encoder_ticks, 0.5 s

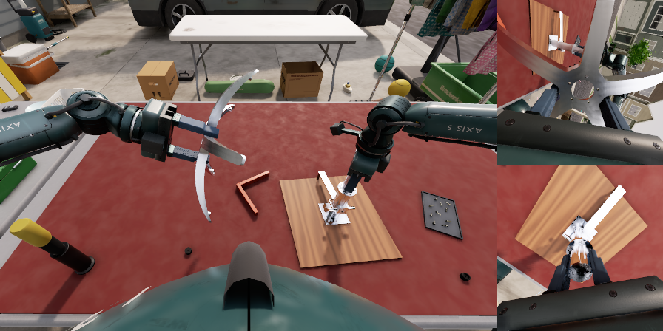R joints 95 52 -113 100 -90 71 -13, 464 -272 167, 0 0 -100, 86 -51 0, 30. L joints 75 59 -84 107 -36 45 18, 436 83 321, -1 -93 -36, 1 -36 93, 64. Torso joints 447. Base. Head 0 47. Camera 111 -1 614, 68 0 -73, 0 -100 0
3132,2644,765,3185,1020,2857,1906,30,2905,2720,1097,3263,1640,2560,2251,64,447,0,0,2048,2049,2584

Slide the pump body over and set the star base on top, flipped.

3141,2661,750,3309,982,2852,2015,0,2817,2634,1194,3338,1740,2402,2193,55,450,0,0,2048,2049,2583
